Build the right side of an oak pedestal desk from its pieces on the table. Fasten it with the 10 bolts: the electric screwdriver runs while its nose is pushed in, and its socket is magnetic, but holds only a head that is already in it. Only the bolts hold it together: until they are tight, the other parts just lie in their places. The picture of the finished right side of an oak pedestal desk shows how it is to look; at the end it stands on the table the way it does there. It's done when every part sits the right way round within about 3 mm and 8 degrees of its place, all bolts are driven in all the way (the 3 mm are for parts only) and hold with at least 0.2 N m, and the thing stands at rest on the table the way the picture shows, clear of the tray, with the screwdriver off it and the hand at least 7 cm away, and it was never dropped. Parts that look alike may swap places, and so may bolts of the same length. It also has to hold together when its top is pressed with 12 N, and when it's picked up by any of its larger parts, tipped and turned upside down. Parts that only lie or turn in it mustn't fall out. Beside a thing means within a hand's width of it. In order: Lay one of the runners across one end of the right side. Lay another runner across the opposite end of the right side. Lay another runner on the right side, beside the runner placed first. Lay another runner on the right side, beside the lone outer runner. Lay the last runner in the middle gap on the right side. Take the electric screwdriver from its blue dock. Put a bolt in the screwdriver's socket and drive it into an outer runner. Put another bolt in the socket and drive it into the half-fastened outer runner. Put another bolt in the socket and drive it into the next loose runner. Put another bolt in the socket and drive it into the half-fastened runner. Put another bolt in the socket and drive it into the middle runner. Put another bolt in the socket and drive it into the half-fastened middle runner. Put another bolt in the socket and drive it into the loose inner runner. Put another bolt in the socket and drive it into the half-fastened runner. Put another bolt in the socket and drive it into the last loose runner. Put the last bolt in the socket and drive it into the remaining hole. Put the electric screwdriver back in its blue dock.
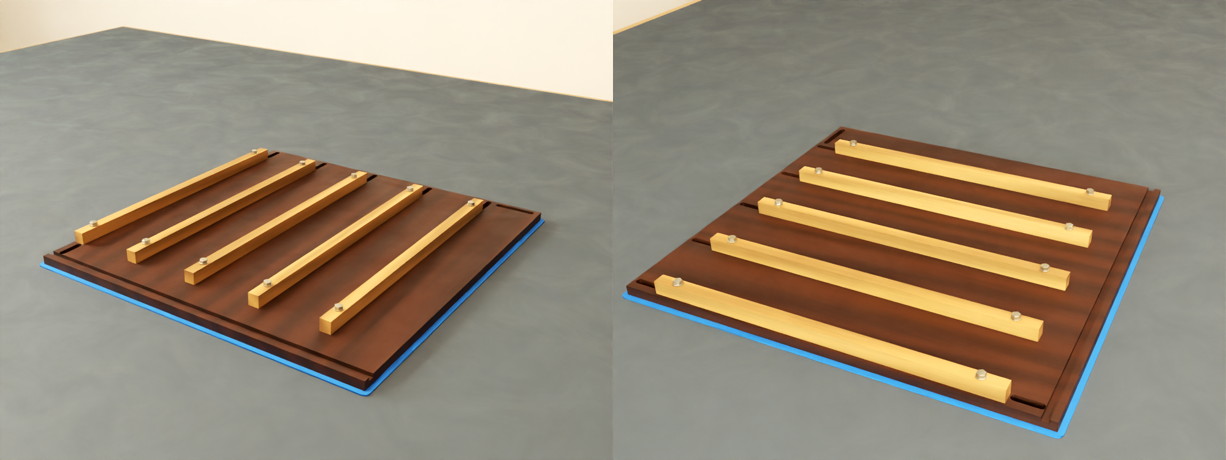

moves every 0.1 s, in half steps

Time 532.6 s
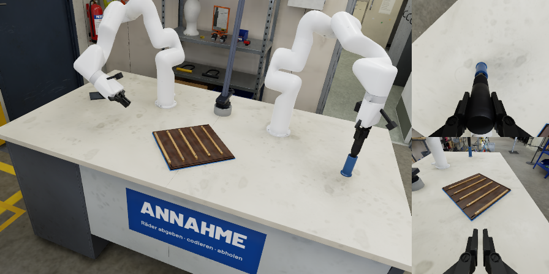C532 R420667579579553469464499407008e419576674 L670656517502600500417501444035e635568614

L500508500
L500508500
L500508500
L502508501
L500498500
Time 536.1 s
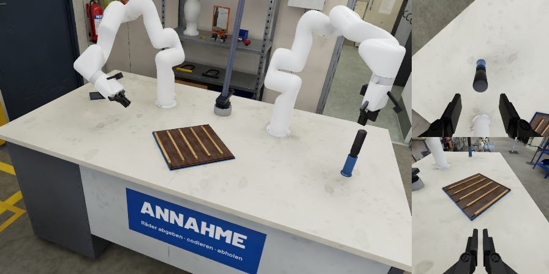C532 R420667579579553469464499407008e419576674 L670638516502600500418501443062e634568617

done
